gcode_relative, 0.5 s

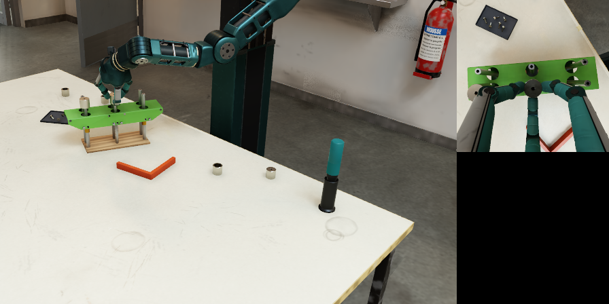R -255 -493 934, -38 22 -90, 83 51 -22, 23, tips 0 -23 152, 21 12 152, -11 7 149. Base. Camera 1002 -1484 1572, -55 70 -46, 77 64 5

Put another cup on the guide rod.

G91 G1 X0.2 Y0.8 Z-3.7 A0.0 B0.0 C0.0 S8.8
M100 (index) 0.0 0.0 -1.0
